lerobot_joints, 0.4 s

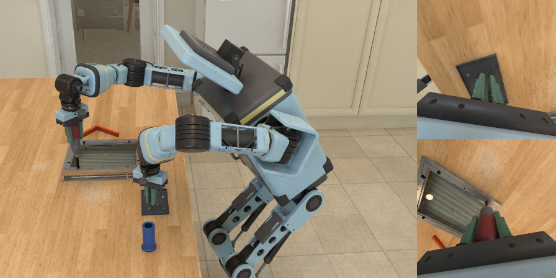R joints 130 27 -89 63 -86 97 -85, 647 -227 177, -1 0 -100, 86 50 -1, 35. L joints 145 11 -127 108 -75 54 130, 441 44 34, 0 0 -100, 71 -70 0, 9. Torso joints 330. Base. Camera 808 1388 1043, -35 -81 -48, -93 38 4
{"right_j1.pos": 130.2, "right_j2.pos": 27.4, "right_j3.pos": -89.4, "right_j4.pos": 62.6, "right_j5.pos": -85.7, "right_j6.pos": 97.4, "right_j7.pos": -84.5, "right_grip.pos": 31, "left_j1.pos": 144.9, "left_j2.pos": 11.5, "left_j3.pos": -126.5, "left_j4.pos": 108.1, "left_j5.pos": -74.9, "left_j6.pos": 54.3, "left_j7.pos": 129.5, "left_grip.pos": 9, "t1.pos": 330.1, "forward.pos": 0.0, "left.pos": 0.0, "turn_left.pos": 0.0}

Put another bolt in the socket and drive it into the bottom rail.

{"right_j1.pos": 129.6, "right_j2.pos": 27.5, "right_j3.pos": -89.5, "right_j4.pos": 62.9, "right_j5.pos": -86.1, "right_j6.pos": 96.7, "right_j7.pos": -84.5, "right_grip.pos": 22, "left_j1.pos": 144.0, "left_j2.pos": 11.1, "left_j3.pos": -127.2, "left_j4.pos": 107.5, "left_j5.pos": -75.7, "left_j6.pos": 53.6, "left_j7.pos": 130.5, "left_grip.pos": 9, "t1.pos": 330.1, "forward.pos": 0.0, "left.pos": 0.0, "turn_left.pos": 0.0}
